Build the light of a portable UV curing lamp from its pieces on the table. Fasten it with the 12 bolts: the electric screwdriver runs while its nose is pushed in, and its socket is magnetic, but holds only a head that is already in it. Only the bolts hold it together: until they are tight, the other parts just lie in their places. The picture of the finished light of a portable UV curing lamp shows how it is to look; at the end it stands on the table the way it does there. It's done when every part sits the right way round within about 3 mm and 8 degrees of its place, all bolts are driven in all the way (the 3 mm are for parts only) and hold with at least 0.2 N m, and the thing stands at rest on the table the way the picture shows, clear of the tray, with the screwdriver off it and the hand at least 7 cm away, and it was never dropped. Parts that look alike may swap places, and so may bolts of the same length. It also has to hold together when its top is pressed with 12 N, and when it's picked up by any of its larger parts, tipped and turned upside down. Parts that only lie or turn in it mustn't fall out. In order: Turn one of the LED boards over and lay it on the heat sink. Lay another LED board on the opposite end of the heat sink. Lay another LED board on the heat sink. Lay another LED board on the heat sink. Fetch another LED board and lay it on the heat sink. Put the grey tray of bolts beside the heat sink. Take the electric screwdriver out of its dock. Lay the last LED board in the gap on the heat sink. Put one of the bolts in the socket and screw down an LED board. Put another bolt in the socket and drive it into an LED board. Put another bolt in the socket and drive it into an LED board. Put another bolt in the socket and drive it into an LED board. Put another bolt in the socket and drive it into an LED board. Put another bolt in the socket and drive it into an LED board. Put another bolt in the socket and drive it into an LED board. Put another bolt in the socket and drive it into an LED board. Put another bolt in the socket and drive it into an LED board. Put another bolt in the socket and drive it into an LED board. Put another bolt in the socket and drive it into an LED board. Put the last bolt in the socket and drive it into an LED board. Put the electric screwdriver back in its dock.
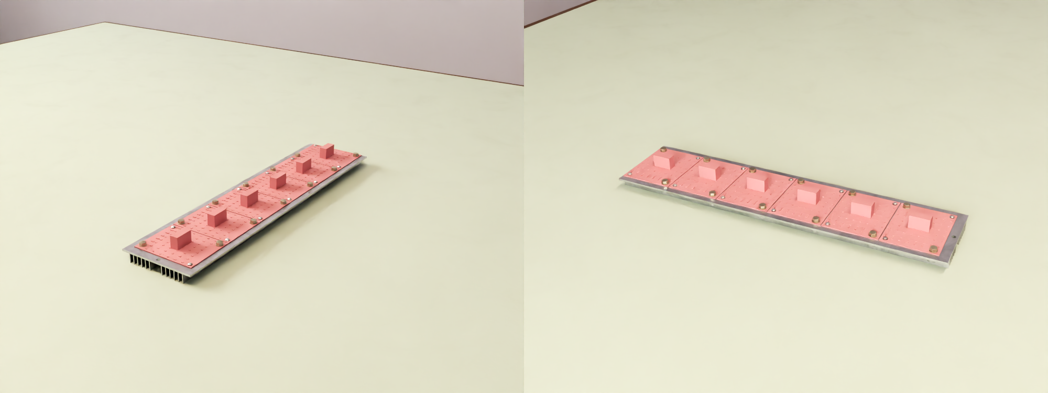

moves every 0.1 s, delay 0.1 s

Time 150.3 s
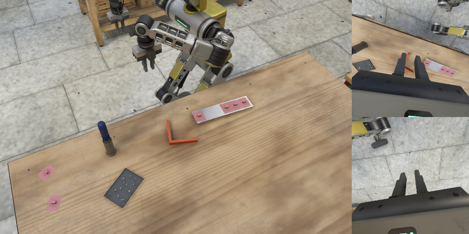C554 R426752592500600500413500450021e440709659 L472711469501600500587499549021e541677452

R499500492500498500500 L508500495500498500500 B500500449
R498500491500498500500 L508500494500497500500 B500500455
R497500490500497500500 L508500494500497500500 B500500461
R497500490500497500500 L509500493500497500500 B500500467
R496500489500497500500 L509500493500497500500 B500500474
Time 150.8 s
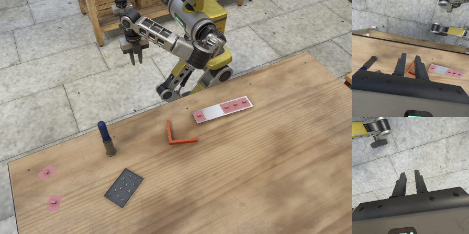C554 R430752606500600500408500462021e455705672 L460711478500600500593500538021e524678450

R496500489500497500500 L510500492500497500500 B500500481
R496500488500497500500 L510500492500497500500 B500500489
R496500488500497500500 L511500492500497500500
R496500488500497500500e492488491 L510500492500497500500
R497500491500498500500 L507500494e508499497
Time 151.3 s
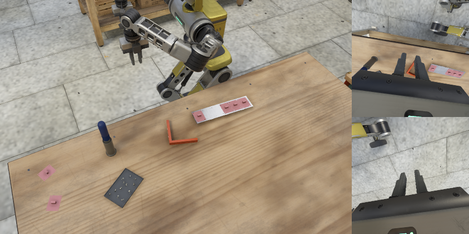C554 R429752605500600500408500461021e456700672 L461711477500600500592500538021e522679448

L504500497500499500500
R499500499
hold
hold
hold
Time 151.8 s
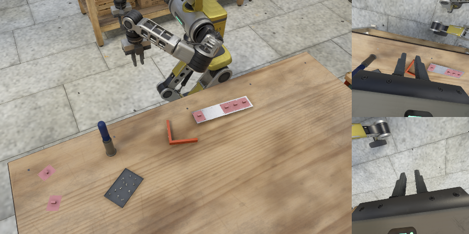C554 R429752603500600500408500460021e454696670 L462711476500600500592500540021e525679447

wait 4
B503500500
B509500501
R499500499 L500501499 B518500502
B528500503
R499501498 L500500499 B537500503
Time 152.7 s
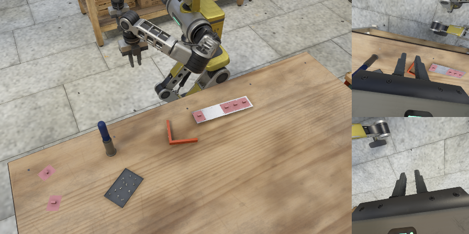C554 R424752600500600500408500460021e451696668 L458711474500600500592500540021e522679445

L500500499 B545500504
R499500499500499500500 L501500499500499500500 B552500504
R499500499 B558500505
R499500498 L500501499 B562501505
B566501506
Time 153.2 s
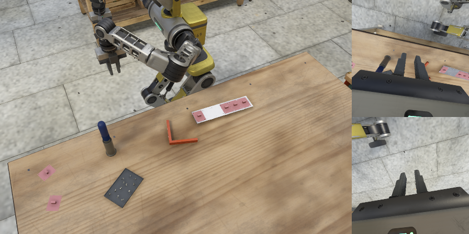C554 R398752587500600500409500458021e426696656 L436711461500600500591501542021e501679435

R500500499 L501500499 B568500506
B569500506
L500500500 B569500506
B568501506
B565501506
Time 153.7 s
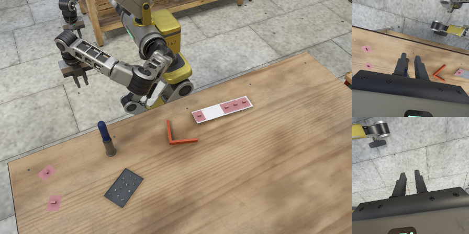C554 R364752568500600500410500456021e390696638 L404711443500600500590500544021e471679419

B560500506
B555500505
R500500501 L500499501 B549500504
R500500501 B542500504
L500500501 B534500503
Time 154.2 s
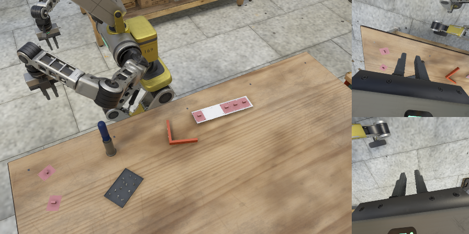C554 R336752552500600500411500454021e360696622 L379711428500600500589500546021e445679404

R501499502 B525500502
L499500501 B516500501
R502500501500501500500 L499499501500501500500 B507500501
R501500500 L501499501 B501500505
R500500497500499500500 L505499498500499500500 B499500514
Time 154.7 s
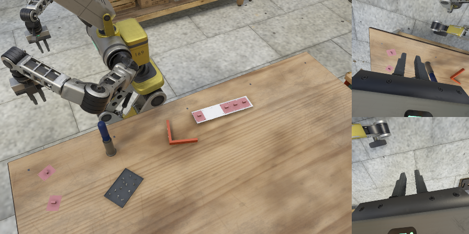C554 R327752548500600500411500454021e348696617 L370711424500600500589500546021e434679399

R498499490500497500500 L509500494500497500500 B500500526
R497500484500496500500 L513501491500496500500 B501500537
R497500481500495500500 L517501490500495500500 B501500547
R498500482500495500500 L517500492500495500500 B500500555
R499500484500496500500 L516499493500496500500 B500500563
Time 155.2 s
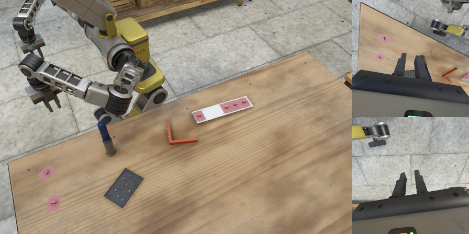C554 R324752527500600500422501438021e335692601 L390711413500600500578500562021e453681399

R500500486500497500500 L515499495500496500500 B500500569
R501499487499497500500 L513500496500497500500 B500500574
R502500490499497500500 L511500498500498500500 B500500577
R501500493500498500500 L508500499500498500500 B500500579
R501500495500499501500 L505500500 B500500579
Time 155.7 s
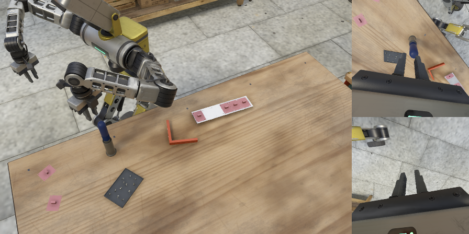C554 R328752490501600500446501416021e316689564 L428711404500600500554500584021e491683408

B500500577
R500500501 L499500500 B500500573
R498500504 L496500500 B500500569
R496500506500501500500 L493500499500501500500 B500500563
R495500508500502500500 L491500498500503500500 B500500555
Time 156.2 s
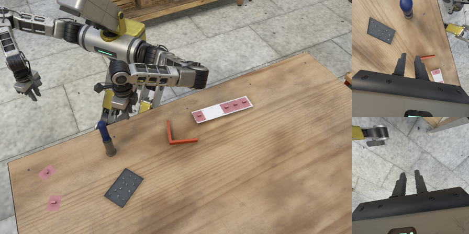C554 R341752462500600500472500404021e309689528 L460711406500600500528500596021e520683428

R494500510500503499500 L488500497500503500500 B500500546
R492500511500504499500 L485500497500503500500 B500500537
R491500513500505500500 L483500496500504499500 B500500526
R490500514500505500500 L482500495500505499500 B500500515
R488500515500505500500 L481500494500505500500e486492493
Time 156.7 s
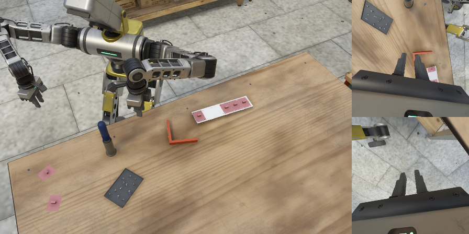C554 R346752454500600500479500402021e307692514 L469711409500600500520500598021e529682440

R489501514500504500500 L483500495500505501500
R493500511500503500500 L487499497500503500500
R497500506 L493500498500502500500
R498500502 L497500499
hold
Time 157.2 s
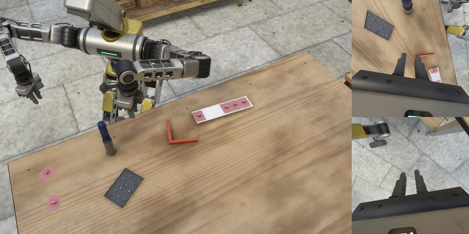C554 R342752460500600500474500403021e305697522 L462711407500600500526500596021e524679437

hold
hold
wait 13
R501500495500501500500
R502501489500502500500
R505503480500503500500
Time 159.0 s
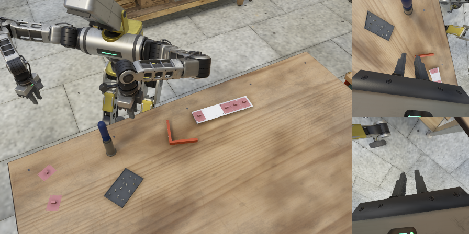C554 R342752458500600500473500404021e305697521 L462711407500600500526500597021e523679437

R507504472500504500500
R510506462499506500500
R512507456499507500504
R513507454500507500500e518486454
R513506454500507500497
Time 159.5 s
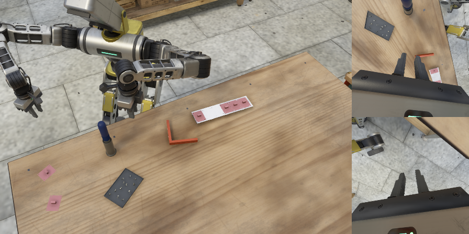C554 R347755440500600500464500407025e309690503 L462711407500600500526500597021e523679437

R513505454499507500500
R513505454499507500500
R513506454499507500500
R513507455499507500500
R512506456499507500500
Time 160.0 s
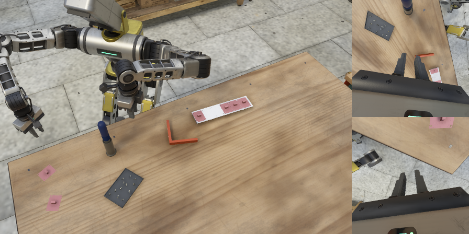C554 R353759415500600500452500412022e321688480 L462711407500600500526500597021e523679437

R510505456500508500500
R511505455500508500500
R512507455499507500504
R511509459499506500500
R509511466499505501500
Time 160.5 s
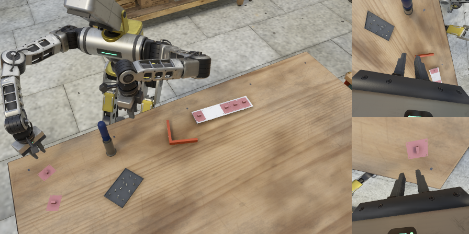C554 R359762391501600500441501420026e339695461 L462711407500600500526500597021e523679437

R506512476499503501500
R503512486500502500500
R500510493
R500508497499501500503
hold
